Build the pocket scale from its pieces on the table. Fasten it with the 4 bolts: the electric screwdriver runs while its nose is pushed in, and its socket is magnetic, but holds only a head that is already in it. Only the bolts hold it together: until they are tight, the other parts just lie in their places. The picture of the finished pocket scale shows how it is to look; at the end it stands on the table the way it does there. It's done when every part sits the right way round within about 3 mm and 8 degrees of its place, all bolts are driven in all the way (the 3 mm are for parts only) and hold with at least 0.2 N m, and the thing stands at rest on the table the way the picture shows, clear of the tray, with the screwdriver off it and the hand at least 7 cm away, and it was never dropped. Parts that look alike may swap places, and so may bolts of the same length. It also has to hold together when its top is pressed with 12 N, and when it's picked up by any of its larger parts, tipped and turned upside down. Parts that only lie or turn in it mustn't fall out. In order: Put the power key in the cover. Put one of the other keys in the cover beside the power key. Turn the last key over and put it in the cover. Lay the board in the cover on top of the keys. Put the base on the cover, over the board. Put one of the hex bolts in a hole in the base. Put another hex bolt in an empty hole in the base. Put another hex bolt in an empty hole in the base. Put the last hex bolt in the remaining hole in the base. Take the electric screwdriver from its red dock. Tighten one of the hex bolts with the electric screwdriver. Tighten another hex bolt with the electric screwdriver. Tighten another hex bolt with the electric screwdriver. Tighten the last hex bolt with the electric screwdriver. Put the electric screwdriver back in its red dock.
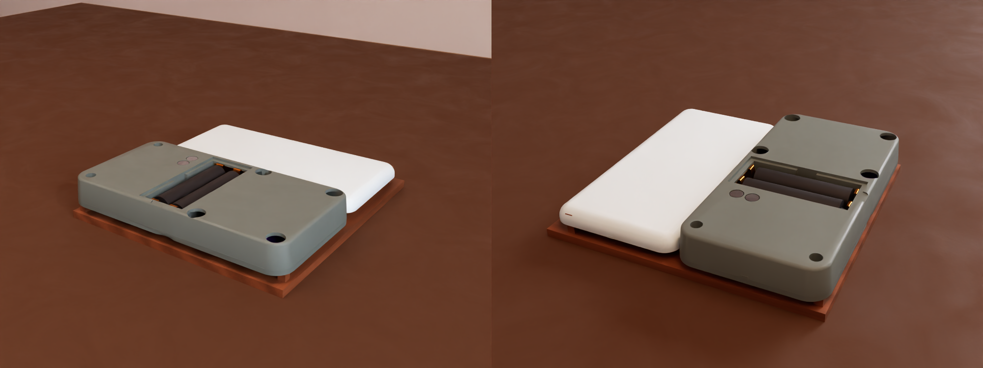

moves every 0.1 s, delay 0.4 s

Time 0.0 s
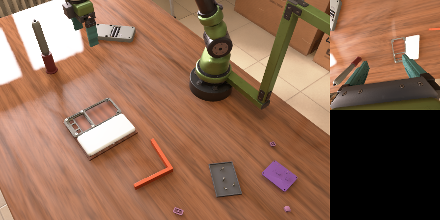C550 R436663463501600500560500420094e513605472

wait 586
R502500497
R504500493500499500500
R509501485500498500500
R514502477500496500460
R519503469500495500460
R523503463500495500460
R525505460500495500500
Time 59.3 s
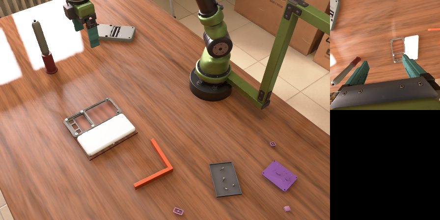C550 R437663461501600500560500420094e514605472

R525506459500494500460
R525507459500494500460
R526509459500494500474
R527511460499495499500
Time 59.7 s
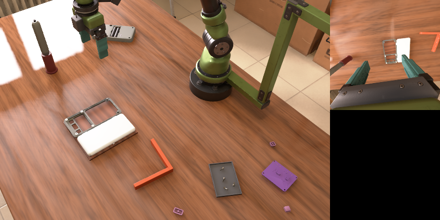C550 R447665445500600501567500425076e521602469

R526513460499495499500
R525516459500494500500
R525518459500494500500
R526518460500495500500
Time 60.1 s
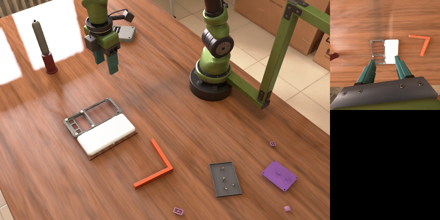C550 R458669428500600500573500431045e525601467

R526518460500495500500
R526519460499494500500
R526520460499494500500
R525521460500495500500
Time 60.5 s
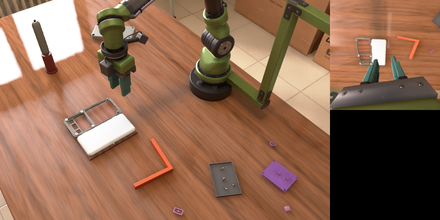C550 R469676411500600501578500437035e524602463

R524523461500495500500
R525524462499495500500
R525524464499494500500
R524525465500494500500
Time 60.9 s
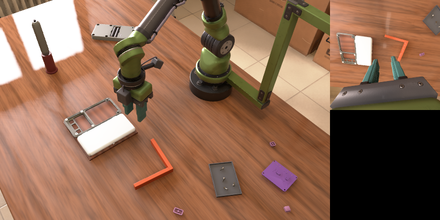C550 R480685393500600501583501444035e522604455

R522526466500495500500
R521526466499496500500
R521526466499495500500
R522527466499495500500
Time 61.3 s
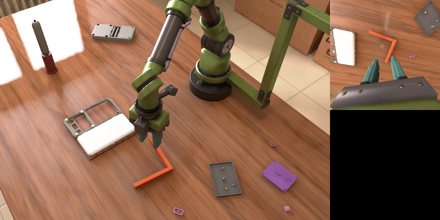C550 R491695378500600501587500451035e518609445

R523529465500495500500
R520529467500496500500
R517529471499496500500
R512526478499497500500
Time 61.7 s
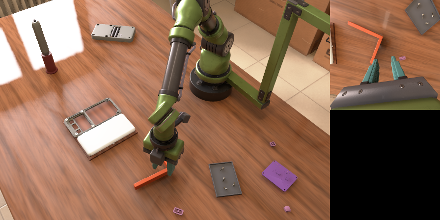C550 R499705365500600501590500457035e517615436

R509522485
R505514492499499500500
R502508496
hold
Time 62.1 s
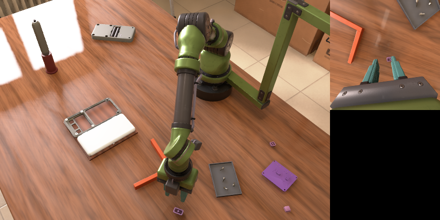C550 R508719351500600501593500463035e517628421

R500501500
hold
hold
R500500500
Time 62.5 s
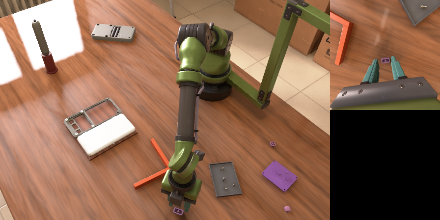C550 R509723349500600500593500464035e518631418

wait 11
R500502499
R499504499
R499508499
R499510499
R500510499
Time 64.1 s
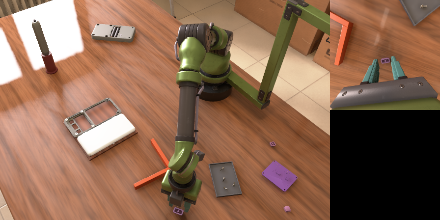C550 R509723349500600500593500464035e517631418

R500509500
R500507500
R499504501
hold
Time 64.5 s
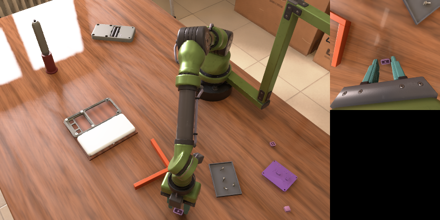C550 R509727348500600500593500463035e517633417

R500501500
hold
hold
hold
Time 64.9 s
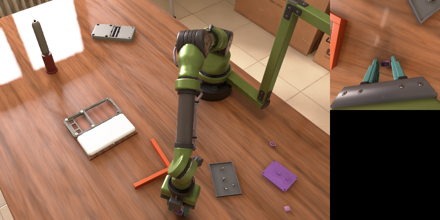C550 R509729348500600500593500464035e517634416

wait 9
R500500500500500500488
hold
hold
hold
hold
